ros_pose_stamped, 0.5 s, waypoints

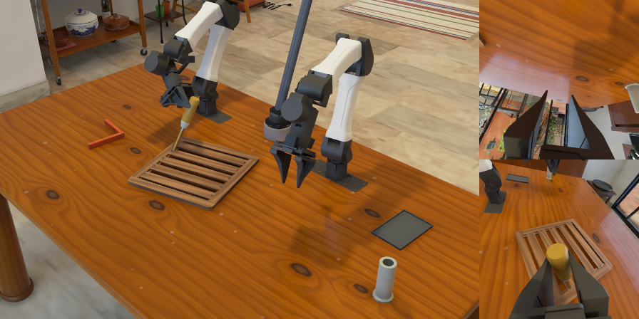R 278 -115 175, 28 81 -52, 92 -9 37, 31. L 346 366 148, 56 14 -82, -24 97 0, 40. Camera 1321 1198 1026, -58 -61 -54, -72 69 -2
right_pose: {position: {x: 0.2776, y: -0.1147, z: 0.1751}, orientation: {x: -0.581, y: -0.650, z: -0.453, w: 0.187}}
right_gripper: {position: 0.0312}
left_pose: {position: {x: 0.3464, y: 0.3658, z: 0.1478}, orientation: {x: -0.114, y: 0.946, z: 0.037, w: 0.302}}
left_gripper: {position: 0.0405}

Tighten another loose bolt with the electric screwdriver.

right_pose: {position: {x: 0.2776, y: -0.1140, z: 0.1813}, orientation: {x: -0.578, y: -0.653, z: -0.456, w: 0.177}}
right_gripper: {position: 0.0213}
left_pose: {position: {x: 0.3463, y: 0.3655, z: 0.1477}, orientation: {x: -0.113, y: 0.947, z: 0.036, w: 0.299}}
